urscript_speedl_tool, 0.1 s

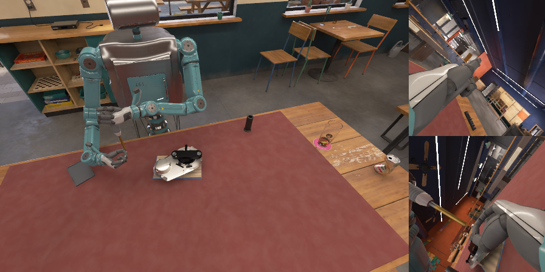R -361 705 585, 87 -26 42, 43 0 -90, 0, tips 19 41 106, 19 52 108, 7 45 63. L -429 473 585, -99 -15 -9, -11 15 98, 0, tips 66 -94 80, 21 -41 75, 5 -42 75. Base. Camera 850, 0 71 70, 100 -1 0

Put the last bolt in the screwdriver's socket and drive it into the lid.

speedl(in_tool([0.000, 0.000, 0.000, 0.00, 0.00, 0.00]), a=5) # right
rq_move(255) # right
set_thumb([0.000, 0.000, 0.000]) # right
set_index([0.001, 0.003, 0.012]) # right
set_middle([0.000, 0.000, 0.000]) # right
speedl(in_tool([-0.006, 0.002, -0.004, 0.00, 0.00, 0.00]), a=5) # left
rq_move(255) # left
set_thumb([0.000, 0.000, 0.000]) # left
set_index([0.000, 0.000, 0.000]) # left
set_middle([0.000, 0.000, 0.000]) # left
set_base([0.000, 0.000, 0.00])
